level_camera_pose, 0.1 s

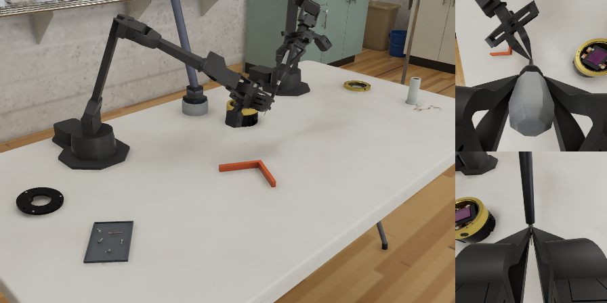R 132 581 1461, 53 64 56, 73 0 -68, 2. L 200 455 1535, -38 82 -42, -28 34 90, 33. Camera 703, 1 45 89, 100 -2 0
R533645615553564556573500432002 L550614634462582458472534590033

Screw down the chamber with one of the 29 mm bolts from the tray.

R533645615553564556573500432000 L550614634462582458472533590029
